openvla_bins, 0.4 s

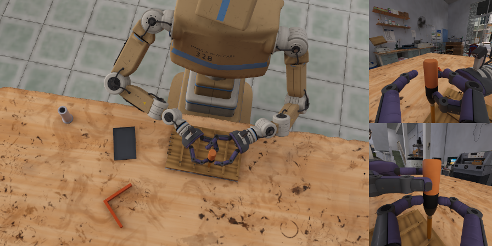R 108 141 1646, 67 71 -23, -74 62 -25, 23, tips 0 -20 130, 0 20 130. L 110 121 1607, -88 43 -19, -47 -83 32, 53, tips 0 35 146, 0 -35 147. Base. Camera 1742, 2 -37 -93

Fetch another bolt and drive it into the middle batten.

128 128 128 128 128 128 17 128 128 128 128 128 128 128 128 128 128 128 128 109 128 128 128 128 128 128 128 128 128
